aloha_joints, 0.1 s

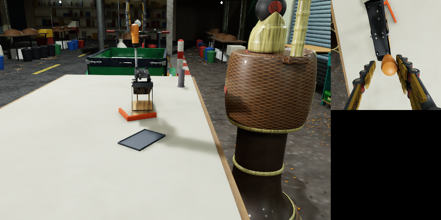R joints 1 25 1 98 0 56 87, 632 -9 367, 0 -1 -100, 100 4 0, 51. Torso joints 286. Base. Camera 454 1289 400, 3 -95 -31, -100 -3 1
[0.014, 0.430, 0.020, 1.713, -0.006, 0.970, 1.525, 0.38, 0.286, 0.000, 0.000, 0.000]

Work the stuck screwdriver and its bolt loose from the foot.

[0.018, 0.425, 0.025, 1.717, 0.000, 0.967, 1.369, 0.38, 0.286, 0.000, 0.000, 0.000]
